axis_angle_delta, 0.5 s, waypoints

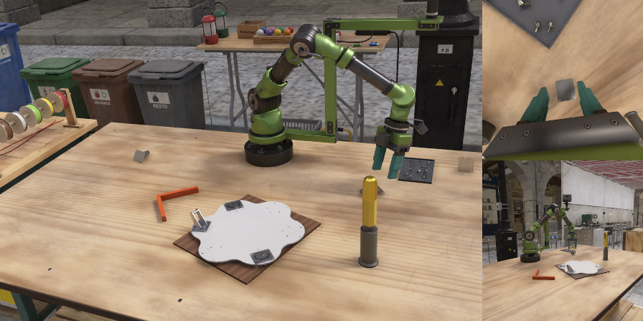R 129 412 62, 20 -17 -96, 65 76 0, 56. Camera 1436 589 783, -80 -39 -45, -39 92 -10

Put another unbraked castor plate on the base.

position: 2.3 -1.6 0.7; rotation: 0.64 0.77 0.04 33.1
